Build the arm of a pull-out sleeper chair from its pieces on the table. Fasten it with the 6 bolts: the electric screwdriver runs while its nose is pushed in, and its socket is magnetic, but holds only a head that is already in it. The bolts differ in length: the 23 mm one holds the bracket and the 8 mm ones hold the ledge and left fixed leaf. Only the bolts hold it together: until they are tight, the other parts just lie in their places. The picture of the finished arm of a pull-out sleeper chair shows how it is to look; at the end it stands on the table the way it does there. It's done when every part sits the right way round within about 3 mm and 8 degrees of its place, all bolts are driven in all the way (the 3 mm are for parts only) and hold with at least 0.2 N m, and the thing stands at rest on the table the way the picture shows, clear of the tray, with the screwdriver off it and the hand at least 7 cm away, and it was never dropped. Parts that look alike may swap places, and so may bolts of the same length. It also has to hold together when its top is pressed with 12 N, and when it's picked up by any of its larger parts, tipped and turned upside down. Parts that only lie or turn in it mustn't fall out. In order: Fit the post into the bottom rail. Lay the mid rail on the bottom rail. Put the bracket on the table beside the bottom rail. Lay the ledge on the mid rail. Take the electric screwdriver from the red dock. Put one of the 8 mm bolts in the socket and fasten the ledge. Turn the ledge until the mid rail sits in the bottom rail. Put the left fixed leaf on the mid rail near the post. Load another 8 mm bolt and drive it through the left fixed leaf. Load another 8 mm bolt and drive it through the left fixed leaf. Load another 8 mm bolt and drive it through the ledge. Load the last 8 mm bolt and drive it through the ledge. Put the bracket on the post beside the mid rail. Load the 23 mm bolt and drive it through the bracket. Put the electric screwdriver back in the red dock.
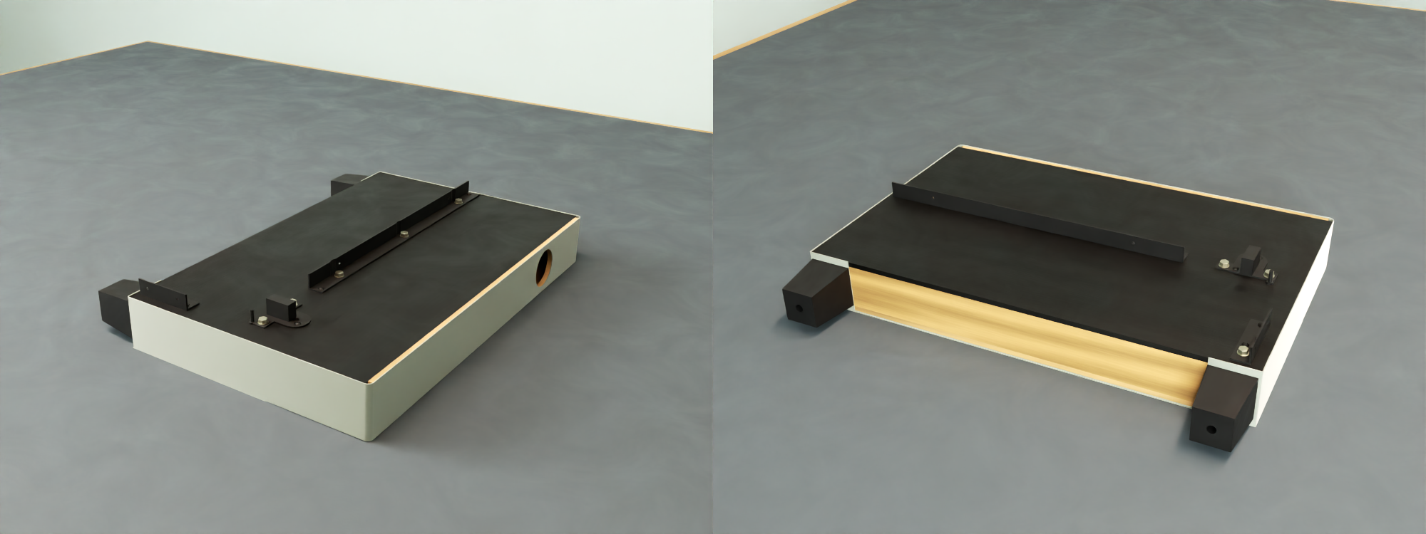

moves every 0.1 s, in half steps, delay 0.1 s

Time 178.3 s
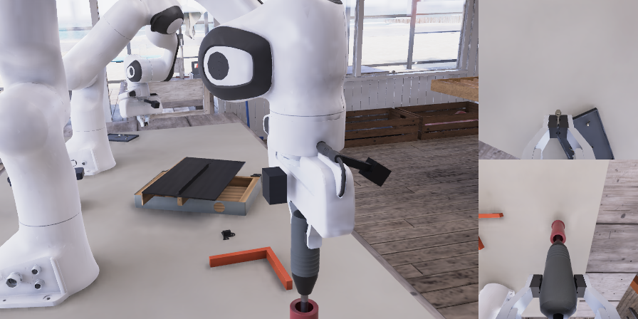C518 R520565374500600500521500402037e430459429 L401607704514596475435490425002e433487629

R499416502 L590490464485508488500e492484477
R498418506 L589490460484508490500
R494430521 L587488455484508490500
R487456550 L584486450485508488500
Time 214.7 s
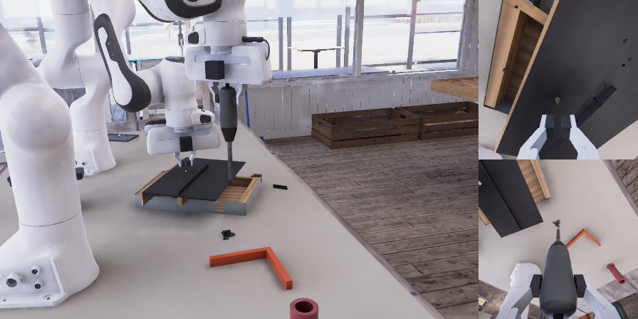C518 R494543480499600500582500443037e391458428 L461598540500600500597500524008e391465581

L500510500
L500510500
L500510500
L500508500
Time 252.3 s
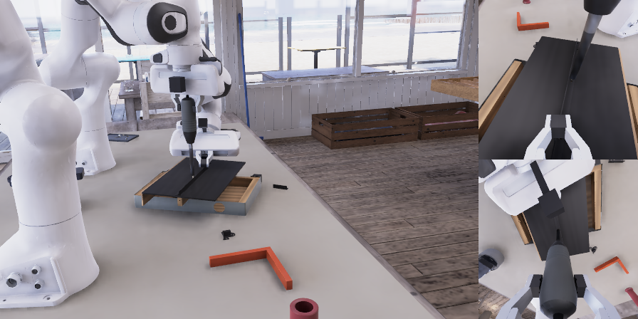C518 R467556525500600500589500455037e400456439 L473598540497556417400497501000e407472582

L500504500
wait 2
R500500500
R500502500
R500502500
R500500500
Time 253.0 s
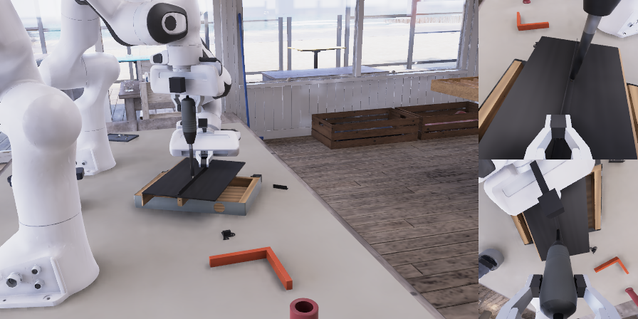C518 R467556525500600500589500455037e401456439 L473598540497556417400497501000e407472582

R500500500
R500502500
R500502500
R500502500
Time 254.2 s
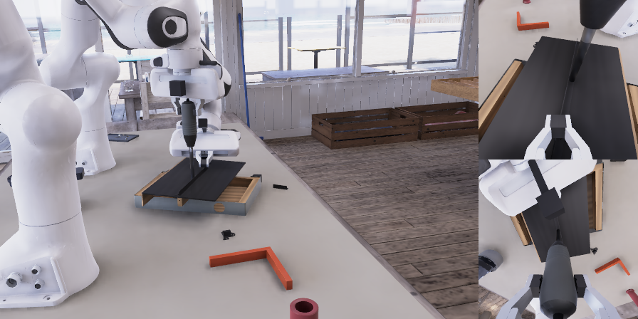C518 R467558525500600500589500455037e401455440 L473598540497556417400497501000e407472582

R500498500 L500500500
hold
hold
hold
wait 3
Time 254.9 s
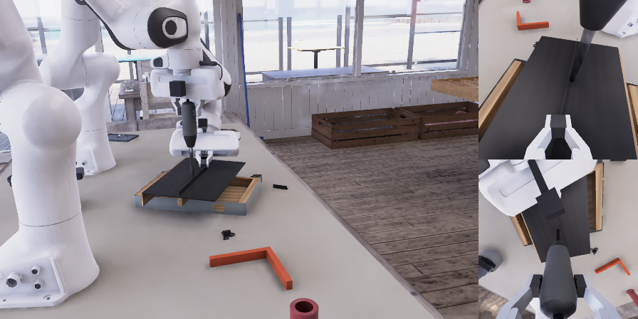C518 R467558525500600500589500455037e401455440 L473598540497556417400496501000e407472582

hold
R500502500 L500502500
R500504500 L500504500
R500506500
R500508500
R500508500
R500508500
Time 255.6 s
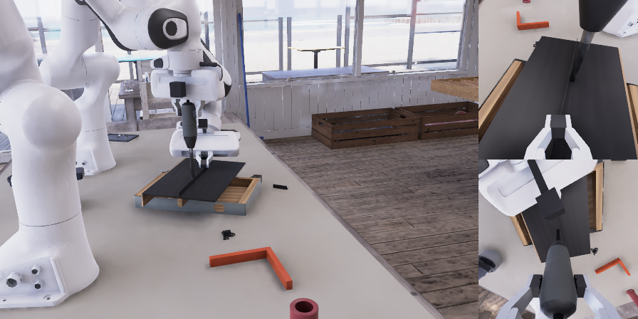C518 R467559525499600499589500455037e402455440 L473599540497556417400497501000e407472582

hold
hold
hold
hold
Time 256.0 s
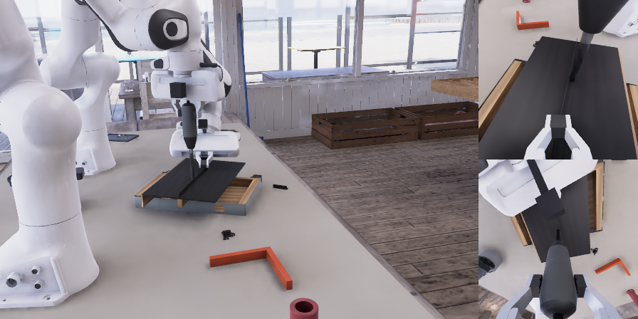C518 R467560525499600499589500455037e402455441 L473599540497556417400496501000e407472581

R500506500
hold
hold
hold
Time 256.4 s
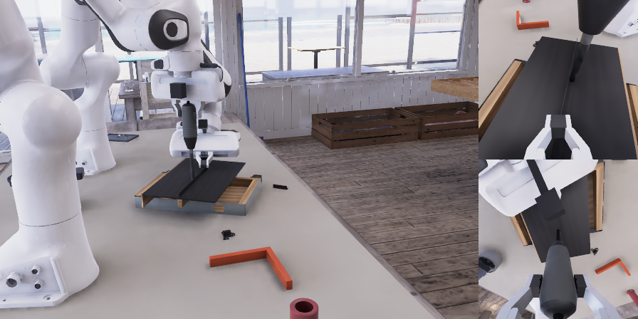C518 R467560525499600499589500455037e402455441 L473599540497556417400496501000e407472581

hold
hold
R501506498
hold
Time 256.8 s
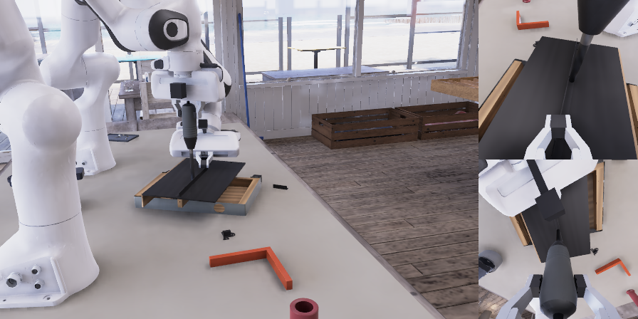C518 R467560525499600499589500455037e402455441 L473599540497556417400496501000e407472581

hold
hold
R498506499
hold
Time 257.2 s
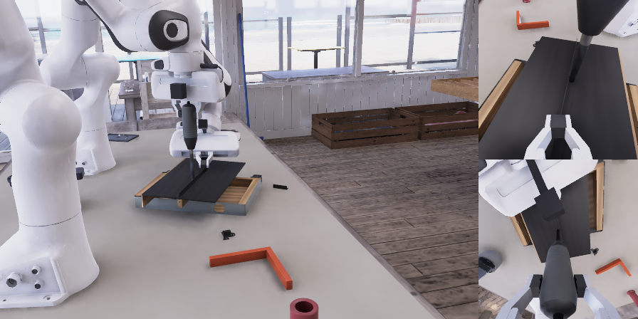C518 R467560525499600499589501455037e402455441 L473599540497556417400496501000e407472581

hold
hold
hold
hold
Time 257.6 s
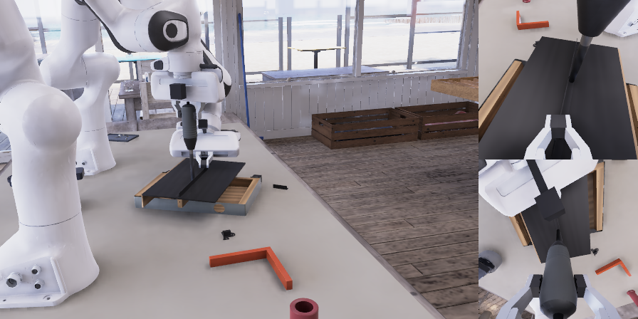C518 R467560525499600499589500455037e402455441 L473599540497556417400496501000e407472581

hold
hold
R500506500
hold
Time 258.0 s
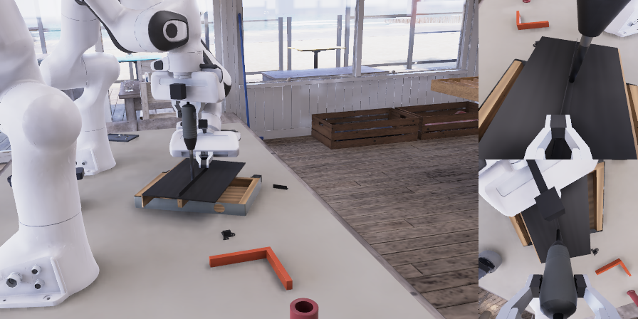C518 R467560525499600499589500455037e402455441 L473599540497556417400496501000e407472581

hold
hold
hold
hold
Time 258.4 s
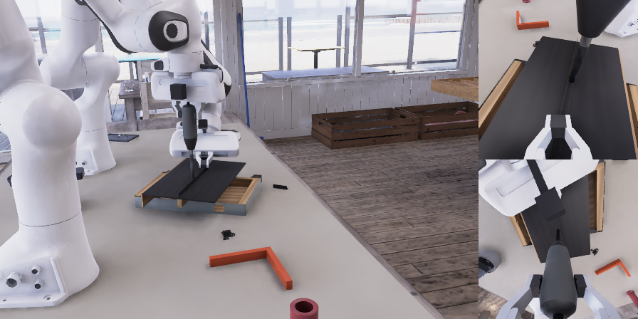C518 R467560525499600499590500456037e403455441 L473599540497556417400496501000e407472581

hold
hold
hold
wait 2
R498504499
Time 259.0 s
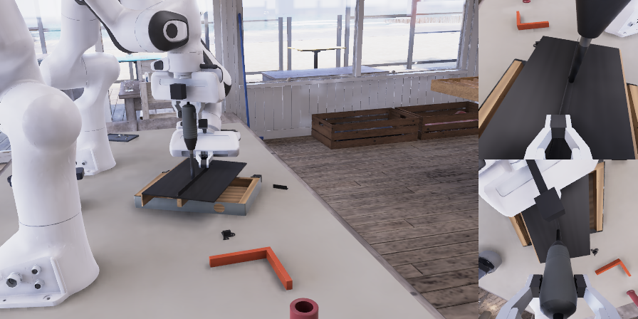C518 R467560525500600499589500455037e402455441 L473599540497556417400497501000e407472582

R498500499
R500492500
R501484498
R501472498
R500456500
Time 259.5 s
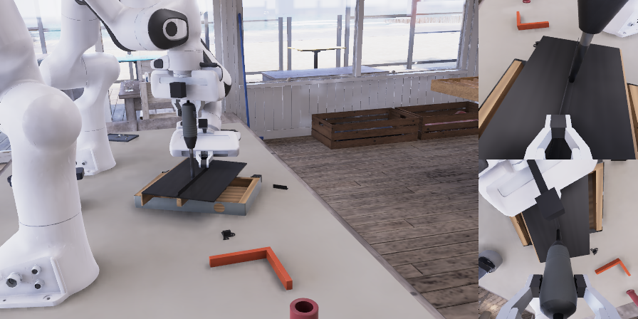C518 R467559525499600500589500455037e402455440 L473599540497556417400496501000e407472582

R499456502
R499464502
R500478500
hold
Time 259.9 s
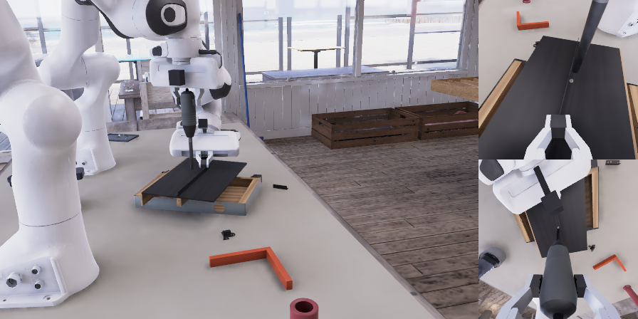C518 R467551525500600500589500455037e399456437 L473599540497556417400497501000e407472582

R500496500
hold
hold
hold
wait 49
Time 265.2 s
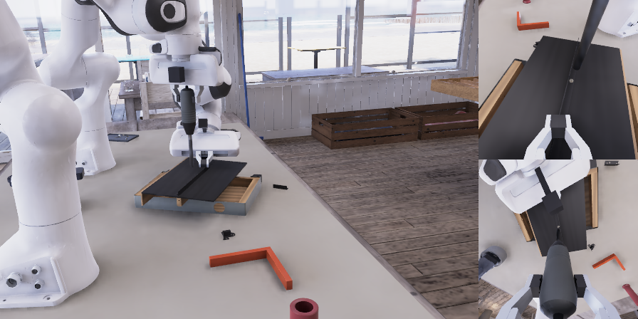C518 R467550525500600500589500455037e398456437 L473598540497556417400497501000e407472582

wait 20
L500502500
R500490500 L499496502
R500480500 L500486506
R503466495 L499468510501502498500
R510462486 L500458515501506496500
R525470461 L498464508501520488500
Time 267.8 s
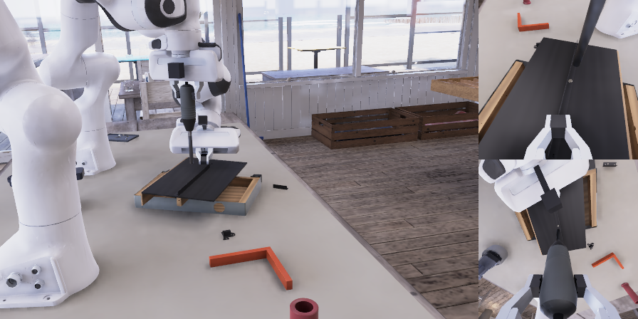C518 R467547525500600500589500455037e397456436 L473595542497556417400497501000e406470584

R537484438500500500500 L498476501504536478506
R545494423 L497484495508548471500
R548498420 L498488493509552467500
R549498418 L496492491507554465500
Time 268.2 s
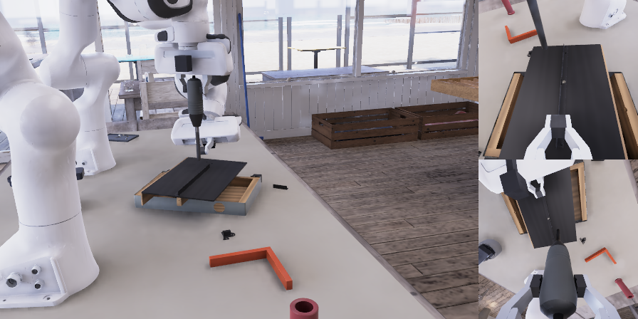C518 R474543513500600500590500455037e393457431 L472589543487560421404511524000e403467588

R549498418 L494494490507554467505
R548498420 L496492491507556467500e493502488
R548500420 L496492491505556466500
R545498423 L496492493502556468500
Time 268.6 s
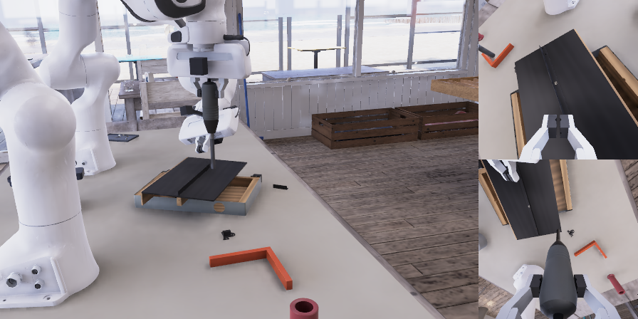C518 R484543496499600500589501455037e391458428 L472588541473569432427531561004e403467587

R541498430 L498492493502556469504
R530496448 L498492491502556469500
R521496468 L498492491500556469500
R510498484 L498492491500556471500
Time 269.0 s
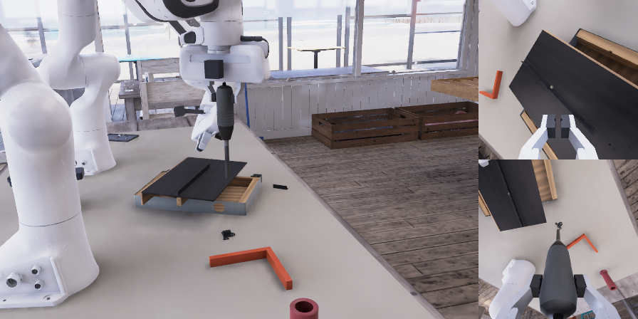C518 R493543482499600500589501455037e391458427 L471586539465577447467543584006e401467586

L498492491500556471500
L498494491500558471500
L498494493500558471503e487498494
L499492496499558473500
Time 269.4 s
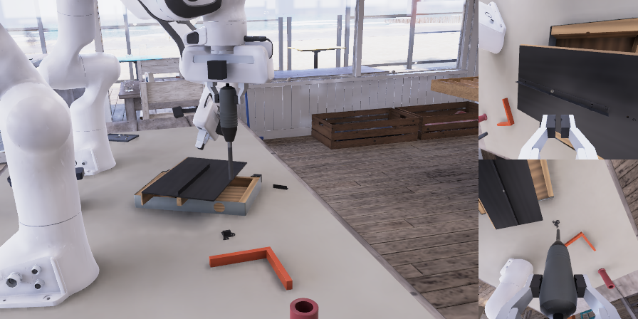C518 R494543480500600500589500455037e391458427 L471584538463585462515546588006e400467585

L500492494498558475500
L500492494498558475500
L496492491498558475500
L500492492498558475500
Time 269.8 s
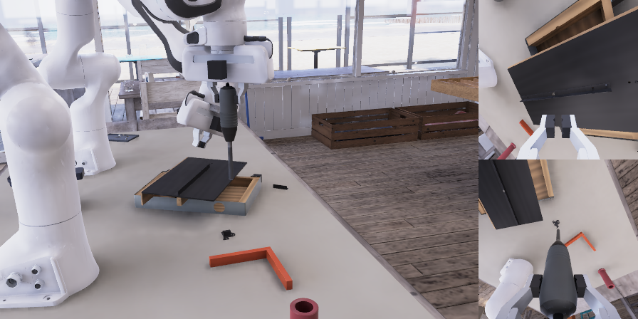C518 R494543480500600500589500455037e391458427 L470583536467591476559540571008e398466585

L500494492500560475503
L500492492502560478500
L500490492502560478500
L500492492502560478500
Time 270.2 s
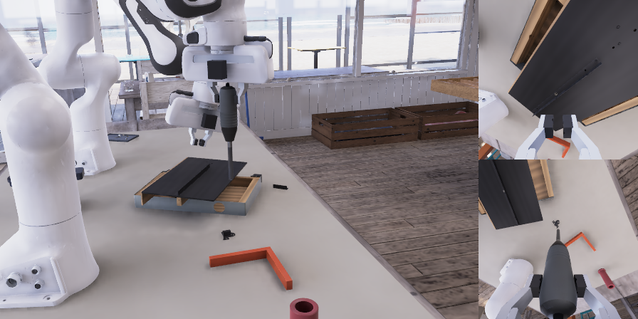C518 R494543480500600500589500455037e391458427 L470581535476596488589527536011e395464586

L498492491501560480500e482494504
L500492494501558480500
L502492494501552480505
L500496494500540485500
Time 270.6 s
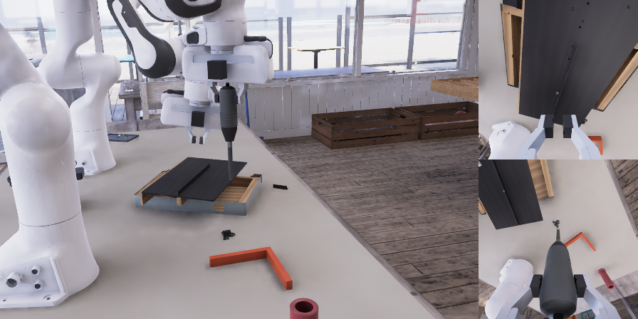C518 R494543480500600500589500455037e391458427 L470580533487599496599513499011e392463587

L499498496500526492500
L501498498501512496497
L500500500
hold
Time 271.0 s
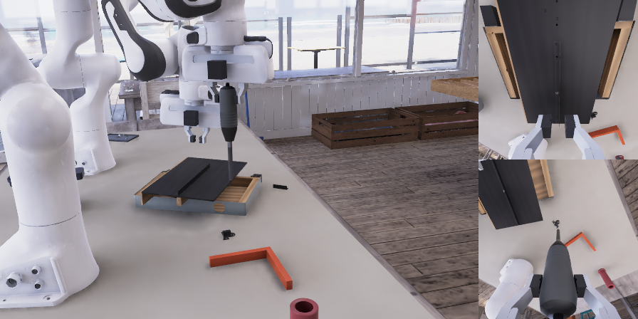C518 R494543480500600500589500455037e391458427 L471579532496600499596504472016e391462589

L500500500500498500507
L500500500
hold
hold
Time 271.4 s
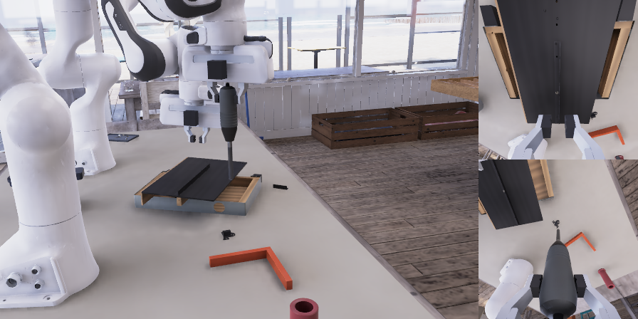C518 R494543480500600500589500455037e391458427 L471579532496600499596504473014e391462589

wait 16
L500502500
L500504500
L500508500
L500516500
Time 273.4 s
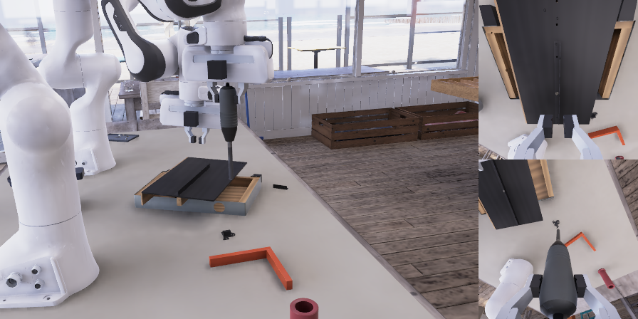C518 R494543480500600500589500455037e391458427 L471579532496600499596504473013e391462588

L500522500
L502524501500502500500
L502526501
L502530501
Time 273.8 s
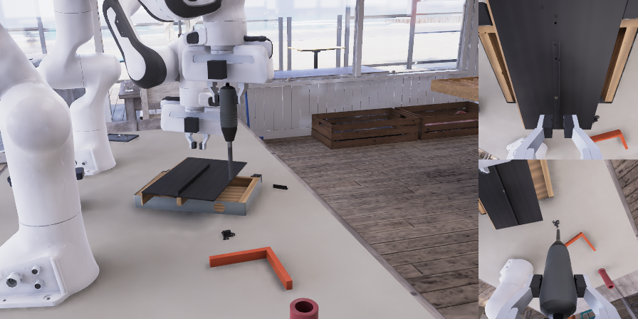C518 R494543480500600500589500455037e391458427 L471583532496600499596504472013e393464586

L500534500
L498536499
L498538499
L498538501
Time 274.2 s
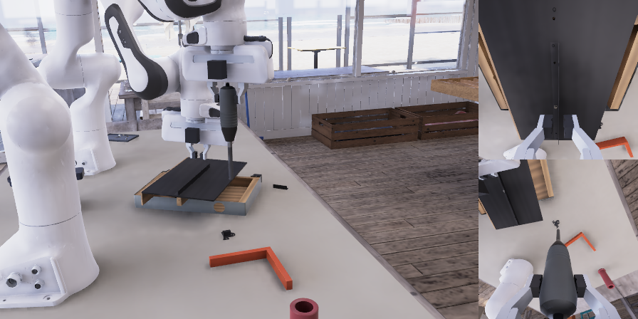C518 R494543480500600500589500455037e391458427 L471591532496600500596504472013e395466582

L498538501
L498538499e507518473
L500534500
L498524499
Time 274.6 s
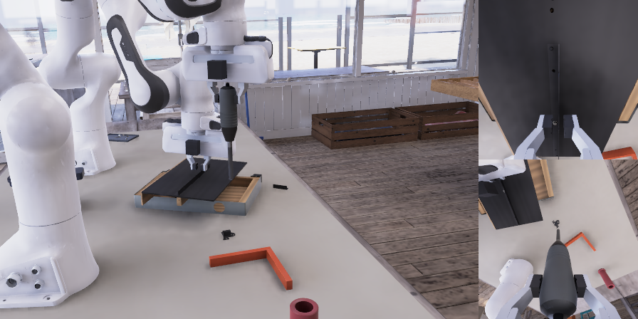C518 R494543480500600500589500455037e391458427 L470599532496600499596504472013e397470577

L500514500
L500508500
L500504500
L500502500
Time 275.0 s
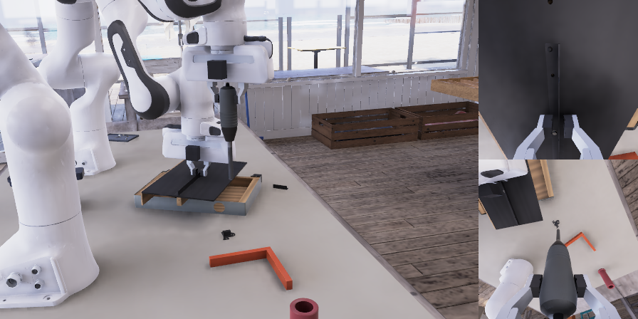C518 R494543480500600500589500455037e391458427 L470602532496600499596504472013e398471574

L498500499502500501487
L500500500
hold
hold
